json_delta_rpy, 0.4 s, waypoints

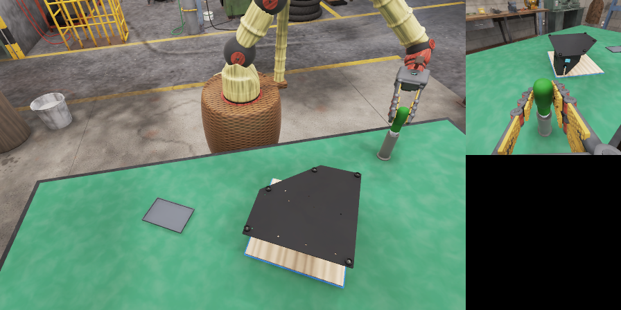R 434 463 187, 69 -55 -47, -62 -79 1, 35. Base. Camera 1067 -198 776, -71 10 -70, 20 98 -6

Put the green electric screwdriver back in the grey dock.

{"arm": {"position": {"x": -0.1, "y": -0.6, "z": -3.8}, "rotation": {"roll": 0.0, "pitch": 0.0, "yaw": 0.1}, "grip": 0.20}, "base": {"forward": 0.0, "left": -0.2, "turn_left": 0.0}}
